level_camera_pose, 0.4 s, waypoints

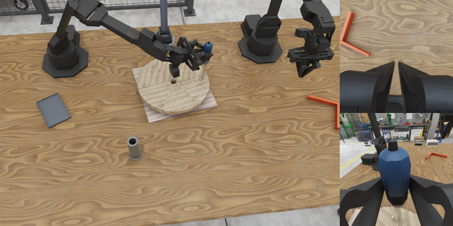R 167 789 797, 86 35 37, 39 -1 -92, 31. L 505 787 692, 2 100 -10, -99 1 -10, 6. Camera 1744, 2 84 55, 100 -2 0
R542697449586535537539499408031 L626697423502600490401501490006

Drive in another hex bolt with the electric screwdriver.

R542698449586535536539498408021 L626697423501600491401500490006
